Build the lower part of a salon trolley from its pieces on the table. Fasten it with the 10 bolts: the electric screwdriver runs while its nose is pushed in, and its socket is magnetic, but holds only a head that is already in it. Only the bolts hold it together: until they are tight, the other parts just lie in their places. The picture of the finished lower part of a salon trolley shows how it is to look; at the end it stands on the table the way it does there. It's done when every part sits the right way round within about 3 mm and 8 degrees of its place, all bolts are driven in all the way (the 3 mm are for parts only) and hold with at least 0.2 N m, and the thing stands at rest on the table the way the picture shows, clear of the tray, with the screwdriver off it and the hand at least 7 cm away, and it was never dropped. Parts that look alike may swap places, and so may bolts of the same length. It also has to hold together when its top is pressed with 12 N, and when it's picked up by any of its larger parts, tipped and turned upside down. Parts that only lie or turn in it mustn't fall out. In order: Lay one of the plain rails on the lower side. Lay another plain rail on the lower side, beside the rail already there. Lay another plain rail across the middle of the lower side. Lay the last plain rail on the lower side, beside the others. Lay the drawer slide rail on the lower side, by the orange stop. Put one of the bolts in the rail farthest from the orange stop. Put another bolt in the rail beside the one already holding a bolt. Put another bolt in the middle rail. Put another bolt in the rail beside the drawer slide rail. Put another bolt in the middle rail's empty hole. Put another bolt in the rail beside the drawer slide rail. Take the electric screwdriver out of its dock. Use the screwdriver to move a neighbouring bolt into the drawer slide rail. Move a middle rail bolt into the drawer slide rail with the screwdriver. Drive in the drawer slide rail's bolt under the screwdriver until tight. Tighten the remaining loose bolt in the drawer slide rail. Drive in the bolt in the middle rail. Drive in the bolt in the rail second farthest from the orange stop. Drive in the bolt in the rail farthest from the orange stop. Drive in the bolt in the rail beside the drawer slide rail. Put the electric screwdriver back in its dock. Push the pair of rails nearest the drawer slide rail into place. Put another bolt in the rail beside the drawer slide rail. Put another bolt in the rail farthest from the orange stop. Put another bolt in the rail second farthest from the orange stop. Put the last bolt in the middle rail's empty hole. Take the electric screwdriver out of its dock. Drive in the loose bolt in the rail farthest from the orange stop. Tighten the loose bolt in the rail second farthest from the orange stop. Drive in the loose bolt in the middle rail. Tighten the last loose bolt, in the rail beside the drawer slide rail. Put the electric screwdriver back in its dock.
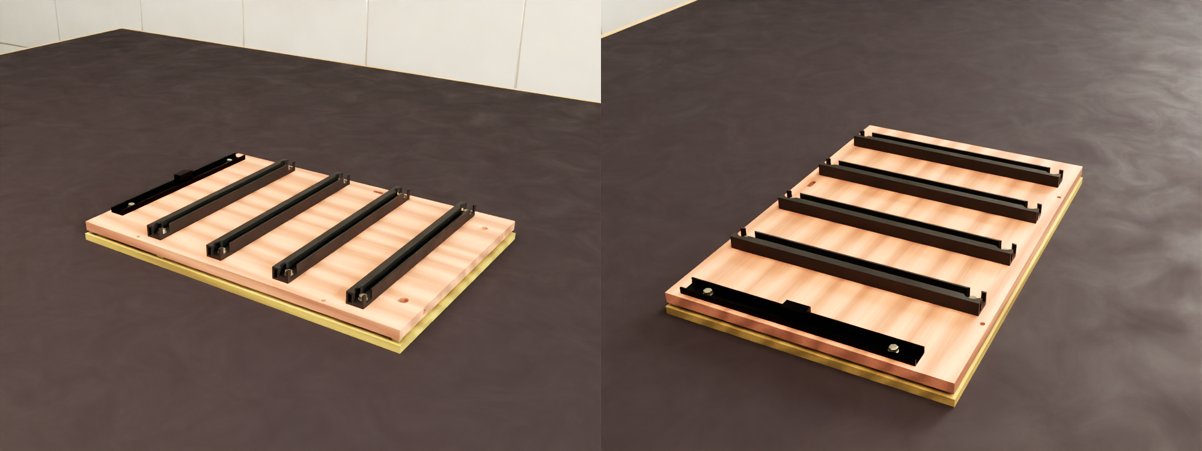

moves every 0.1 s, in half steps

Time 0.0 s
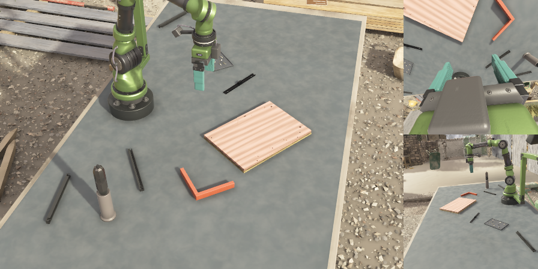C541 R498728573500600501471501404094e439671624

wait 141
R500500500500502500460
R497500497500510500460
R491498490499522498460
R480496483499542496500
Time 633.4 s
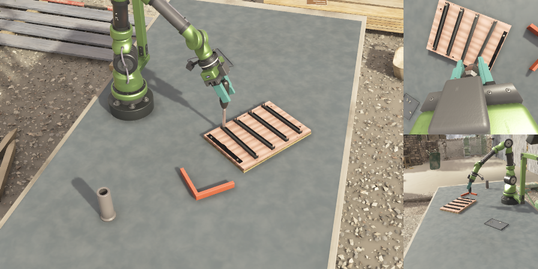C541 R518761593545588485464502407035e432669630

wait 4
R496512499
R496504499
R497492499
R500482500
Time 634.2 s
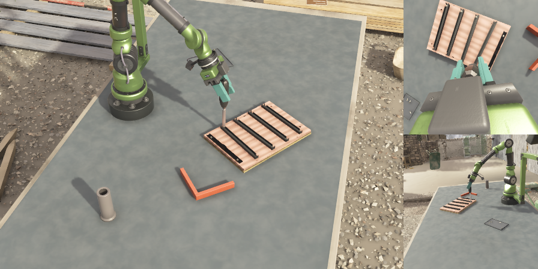C541 R518760594545588484464502407035e431669630

R508480504
R518480509
R521488512
R519494513
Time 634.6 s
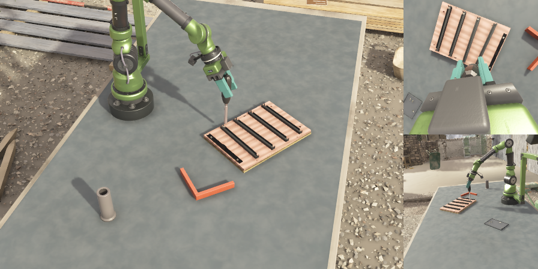C541 R520757595544588484464501407035e431669630

R511496509
hold
hold
hold
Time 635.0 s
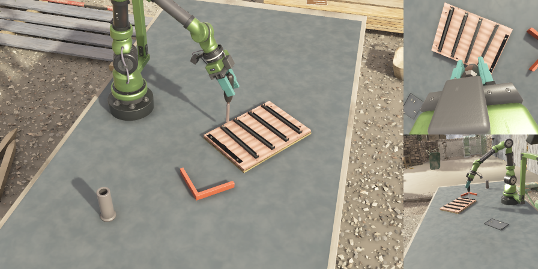C541 R522757596544588484464501407035e432669630

hold
hold
hold
hold
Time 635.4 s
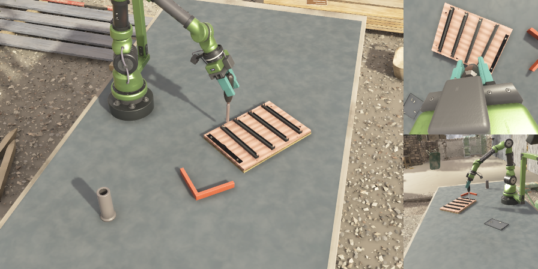C541 R522757596544588484464501407035e432669630

hold
hold
hold
hold
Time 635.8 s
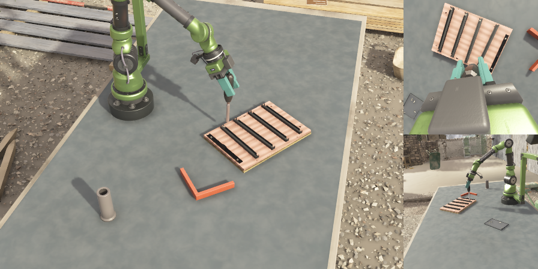C541 R522757596544588484464501407035e432669630

hold
hold
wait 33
R494498495
R486500490
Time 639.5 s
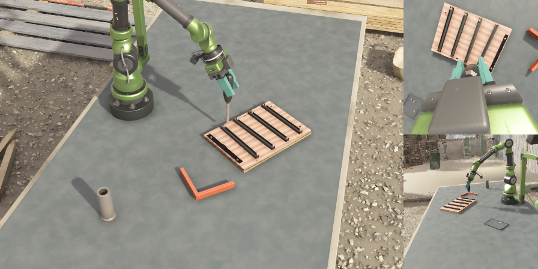C541 R521757596544588484464501407035e432669630

R481504487499500498500
R482510489
R487514493
R495514497
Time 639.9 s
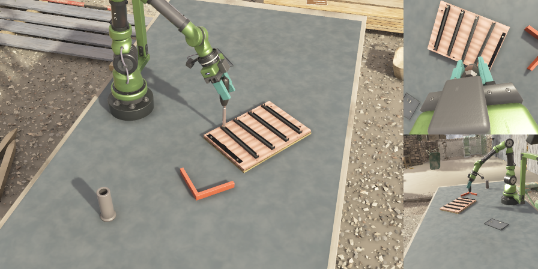C541 R518759594545588483464501407035e430669630

R500510500
R503506501
hold
R503502501
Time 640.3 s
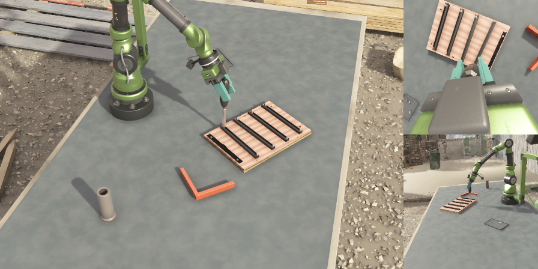C541 R518760594545588483464500407035e431669630

R501502497
R499502496
R497502497
R496504499
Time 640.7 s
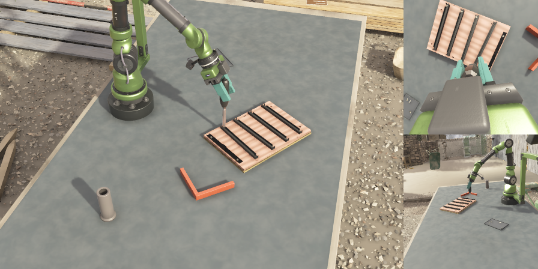C541 R518760594545588484464501407035e431669630

R496504501
R497504503
R499504504
R502504506
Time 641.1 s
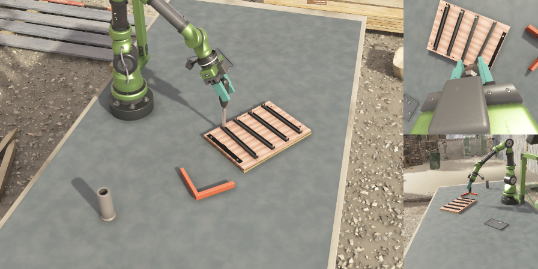C541 R518760594546587483464500407035e430669630

R501506504
R500508500
R499510498
R499512498
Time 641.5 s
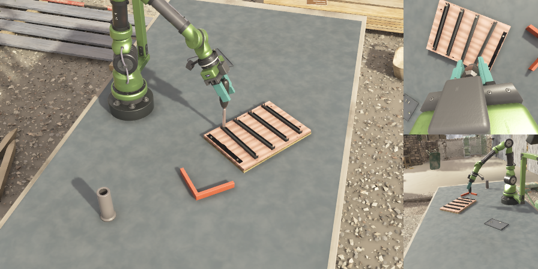C541 R518761594545588483464501407035e431669630

R498514501
R498514501
R498514501
R498516501
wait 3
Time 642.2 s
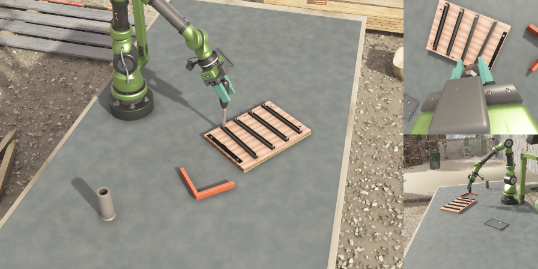C541 R518761594545588484464501407035e432669630

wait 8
R501512502
R501506502
R500498500
R498492501
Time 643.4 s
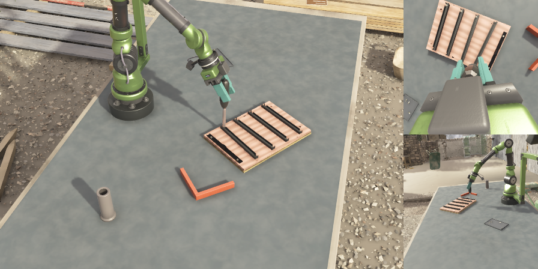C541 R518761594545588484464501407035e431669630

R498494501
R496498501
R496500501
hold
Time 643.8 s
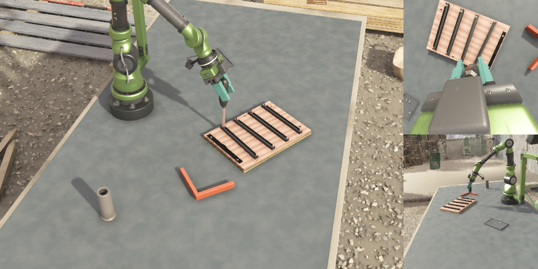C541 R517760594545588483464501407035e430669630

R499502504
R503502503
R504502501
R504504499
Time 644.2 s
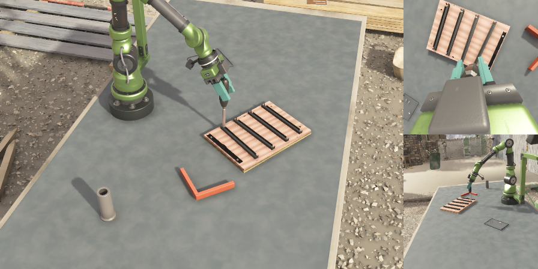C541 R518760594545588483464500407035e431669630

R501504497
R499504496
R494504495
hold
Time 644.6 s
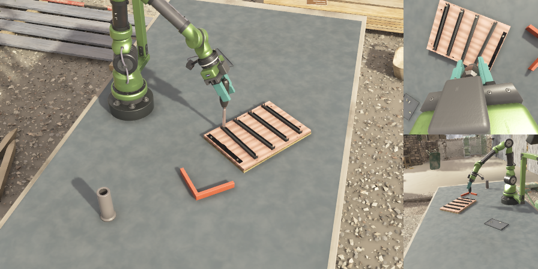C541 R518760594545588484464501407035e431669630

R494504500
R499502503
R501504502
R503506501
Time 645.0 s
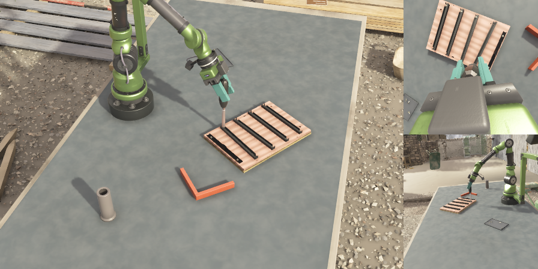C541 R517761594545587483464501407035e431669630

R501510502
R501512502
R501512502
R500510500
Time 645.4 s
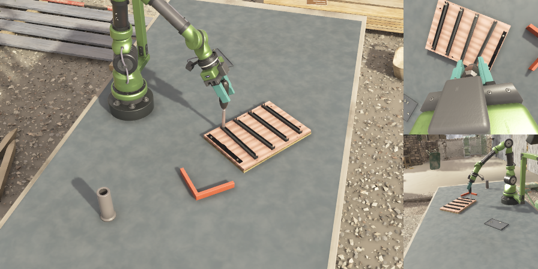C541 R518762594545588483464500407035e432669630

R499510503
R499512503
hold
hold
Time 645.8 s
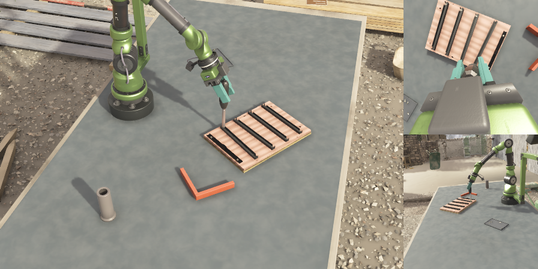C541 R518762594545588483464500407035e432669630

hold
hold
hold
hold
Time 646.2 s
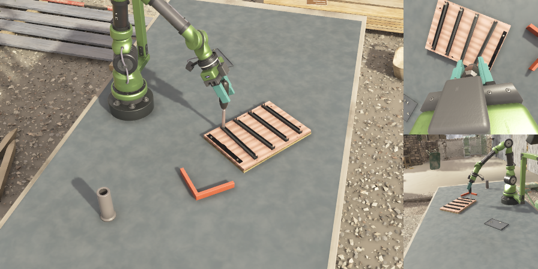C541 R518762594545588483464500407035e432669630

hold
hold
R500510500
hold
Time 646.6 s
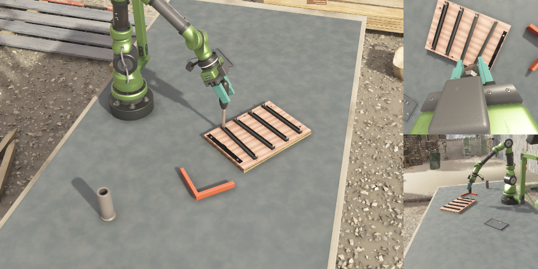C541 R518762594545588483465500407035e432669630

R500510500
R500510500
hold
R498512501
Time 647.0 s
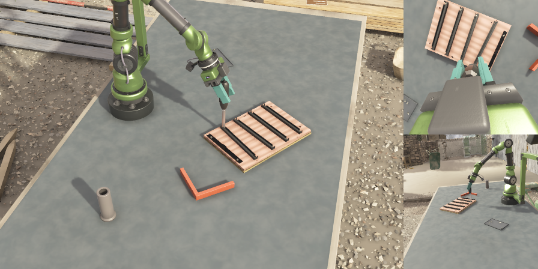C541 R518762594545588484464501407035e432669630

hold
hold
hold
hold
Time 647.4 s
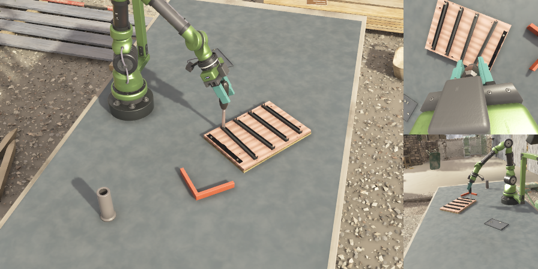C541 R518762594545588484464501407035e432669630

hold
hold
hold
hold
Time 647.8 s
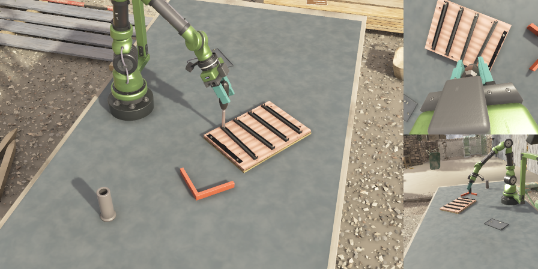C541 R518762594545588484464501407035e432669630

R500512500
hold
hold
hold
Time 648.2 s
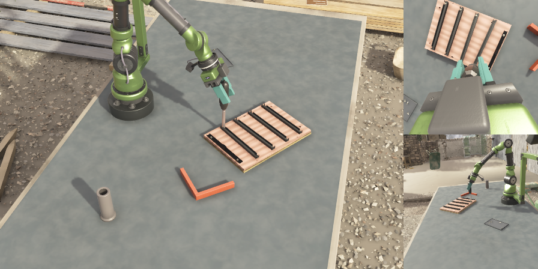C541 R518763594545588484465501406035e433669630

R498510501
hold
hold
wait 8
R501508502
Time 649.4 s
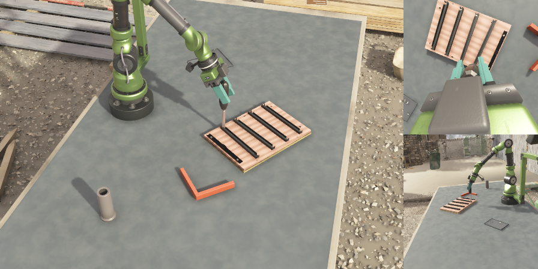C541 R518763594545588484464501407035e432669630

R501504502
R500500500
R500496500500496500500
R500496500500494500500
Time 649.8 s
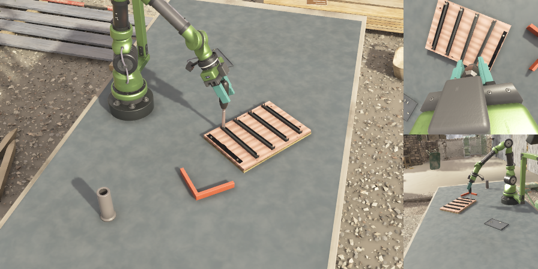C541 R518762594545588484465501406035e432669630

R500498500500494500500
R500496500
R500492500
R500488500
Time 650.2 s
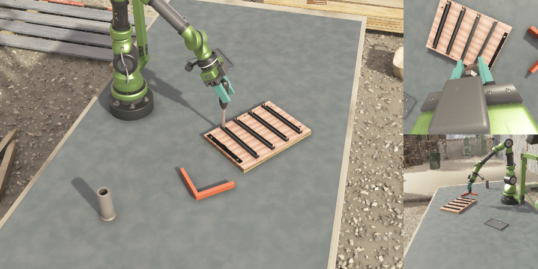C541 R518761594546588485468501405035e431669630

hold
hold
hold
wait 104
R500492500
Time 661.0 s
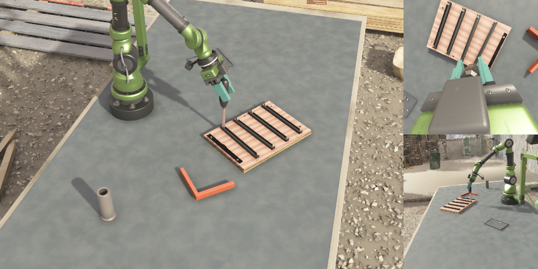C541 R518760594546588485468501405035e431669630

R500480500
R500460500
R497440499
R493428485
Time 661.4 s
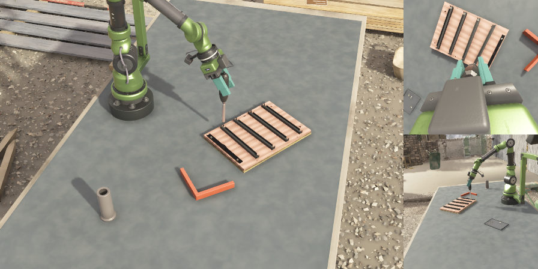C541 R518753594546588485468501405035e426669630

R489424470500504500500e464502490
R480424454500506500500
R473426439500508500500
R467426427500510500500
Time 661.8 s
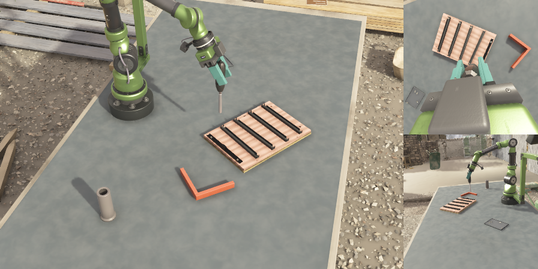C541 R514737585545588484464501407035e419670628

R464424425500510500500
R462426424500510500500
R460430424499510498500
R452442427497512499500
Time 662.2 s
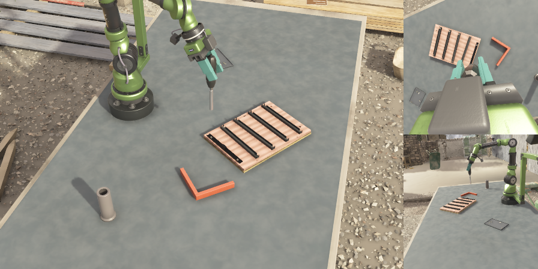C541 R506721569544588481458501409035e419670628

R441456430498512501500
R427474433500512500500
R417490436500514500500
R410498438500514500500
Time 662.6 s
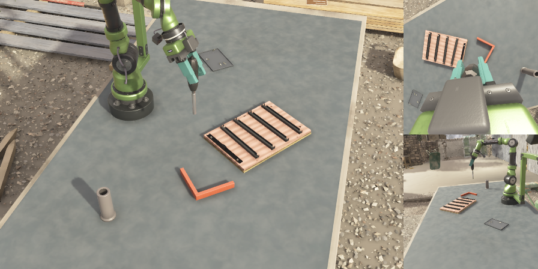C541 R491715554542587476449501414035e418670628

R405500437500514500500
R403502438500514500500
R408504438501512502500
R417506442501510502500e520498490
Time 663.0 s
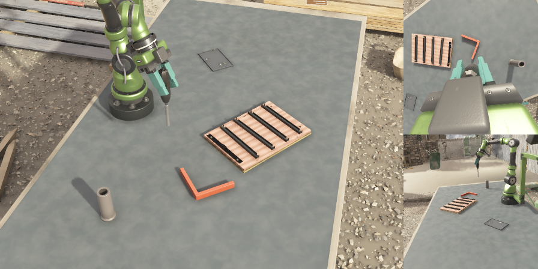C541 R471716541540588473442501419035e417670628

R433508447500510500500
R443508453500508500500e590496493
R443510451498508501500e638504480
R432522437501510502500
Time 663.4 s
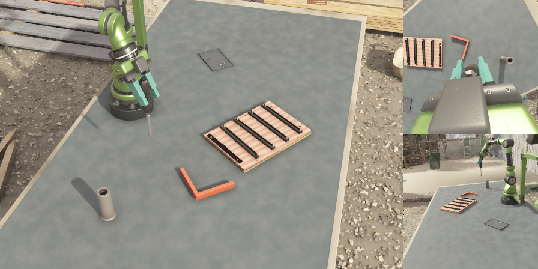C541 R458718530538588471436502423035e434670625

R435520432498508501500
R431526427498508501500
R428528424498508501500
R423528421500508500500e511542400
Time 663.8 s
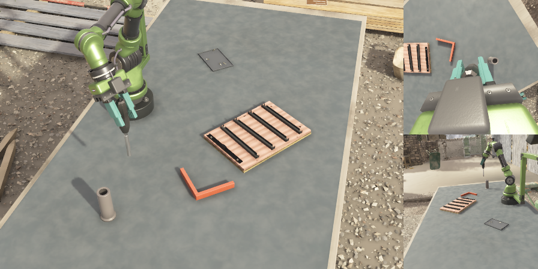C541 R444723515536587468432501427035e447676607

R426530424500508500500
R434534430498508501500
R447538443498508501500
R464546465
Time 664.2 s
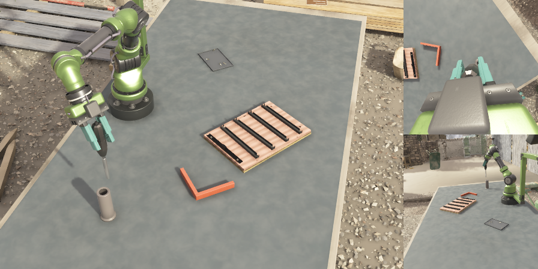C541 R430731500535587466428501430035e445685589

R480550483
R492548494500502500500
R498546501e512510492
R501548502
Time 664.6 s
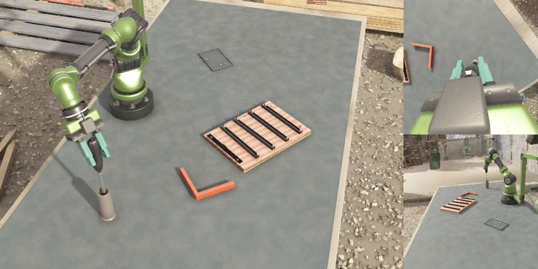C541 R428741498535587465427501431035e446688586

R500550500
R500552500
R500548500
R500536500
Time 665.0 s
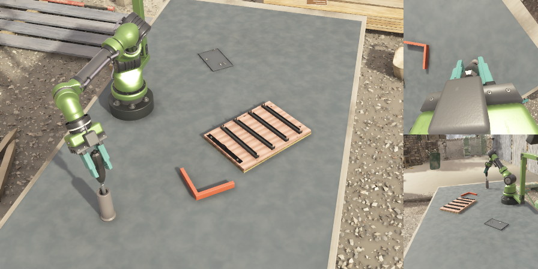C541 R428752498534587465427501431035e447690584

R500520500
R500508500
hold
R500498500
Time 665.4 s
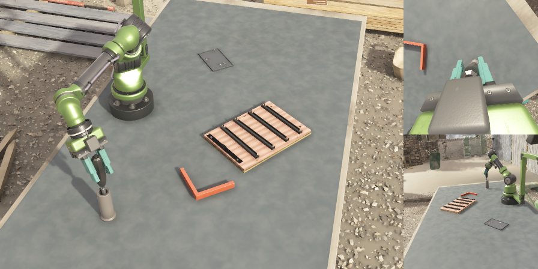C541 R428755498534587465427501431035e447691583

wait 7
R498502501
R498508501
R498518501
R498526501
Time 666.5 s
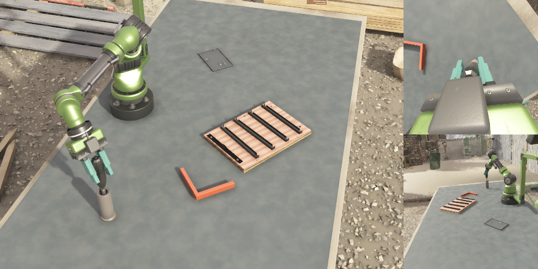C541 R428757498534587465427501431035e447691582

R498528501
R499524503
R500520500
R500516500e508510493
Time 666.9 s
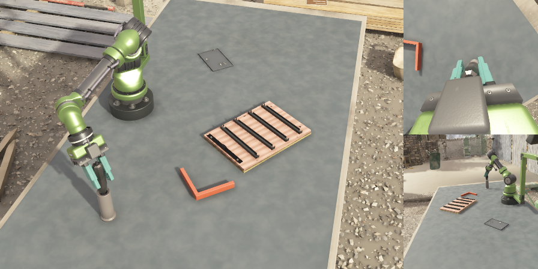C541 R427763498534587465427501431035e448693581

R500512500
R500510500
hold
hold
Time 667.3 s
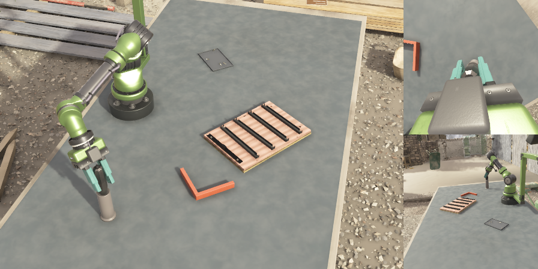C541 R427765498534587465427501431035e449694580

hold
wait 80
R500500500498500501518
hold
R500500500500500500500
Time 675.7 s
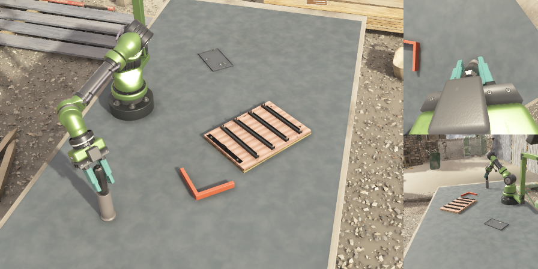C541 R427765498534587465427501431035e449694580

hold
hold
hold
R499496503
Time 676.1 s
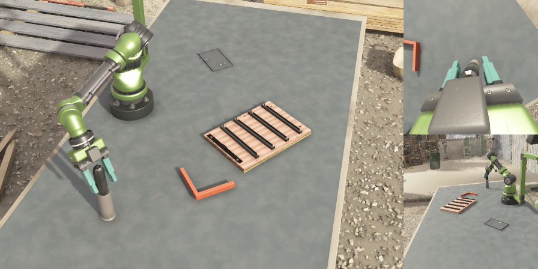C541 R427765498534587465427501431053e449694580

R494486506
R486466510
R479446519
R474432525
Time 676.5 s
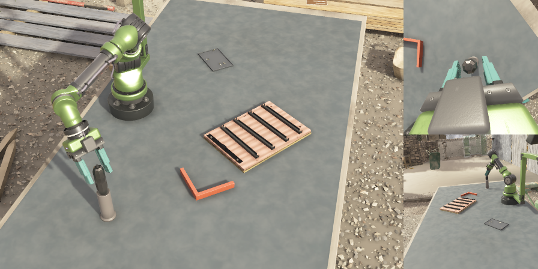C541 R424757501534587465427501431053e447691583

R471426528
R476428530
R489434533503500501500
R515448535503500503540e510476541
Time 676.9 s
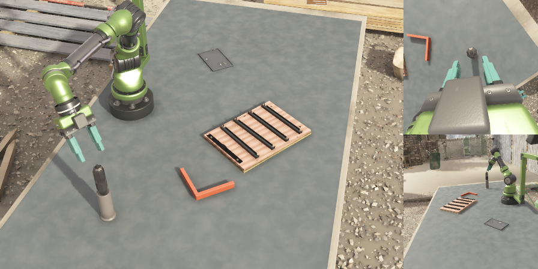C541 R420742507533588465427501431053e443684591

R543462539506502505540
R572474543508502506540
R587480544508502506533
R595484544509502508500
